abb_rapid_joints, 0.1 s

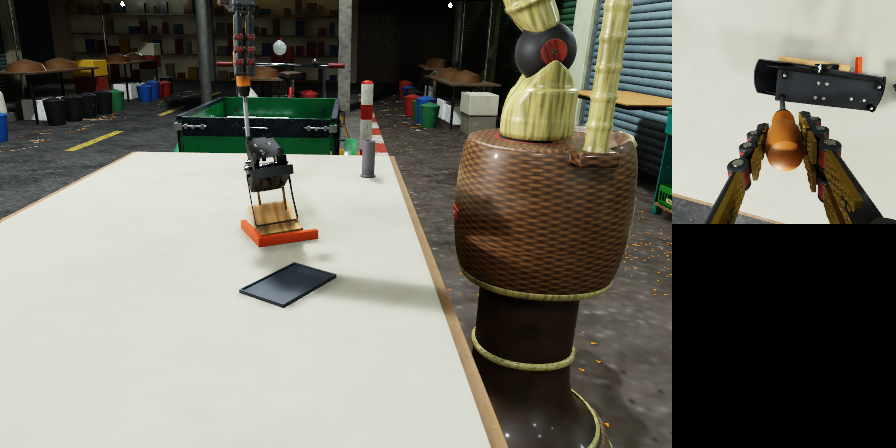R joints 1 25 16 70 2 69 -26, 711 0 344, 0 2 -100, -41 91 2, 36. Torso joints 215. Base. Camera 454 1289 400, 3 -95 -31, -100 -3 1
MoveAbsJ [0.7,24.6,16.1,69.7,1.7,69.1,-25.7], vmax, fine, tool0;
g_MoveTo 35.8;
Set_torso [214.6];
Set_base [0.0,0.0,0.0];

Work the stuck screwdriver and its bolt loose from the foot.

MoveAbsJ [0.6,25.2,15.7,69.1,1.7,70.3,-25.6], vmax, fine, tool0;
g_MoveTo 20.4;
Set_base [-0.1,0.0,0.0];
